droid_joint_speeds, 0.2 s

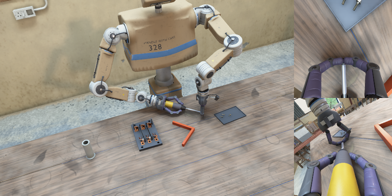R joints 28 35 -105 104 33 -5 153, 279 -2 36, 49 83 -26, 66 -54 -52, 26, tips 0 -21 146, 0 21 146. L joints 77 8 -106 87 -71 -13 -42, 343 111 -2, 0 0 -100, 86 -50 -1, 0, tips 0 8 129, 0 -7 129. Torso joints 496. Base. Camera 1372 -416 1025, -78 16 -61, 29 95 -12

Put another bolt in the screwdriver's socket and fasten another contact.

[0.00, -0.02, -0.01, -0.02, 0.02, -0.01, -0.12, 0.91, 0.000, 0.000, 0.000, 0.000, -0.005, -0.001, -0.01, -0.01, 0.00, -0.01, 0.01, -0.01, 0.00, 1.00, 0.000, 0.000, 0.000, 0.000, 0.000, 0.000, 0.000, 0.000, 0.000, 0.00]
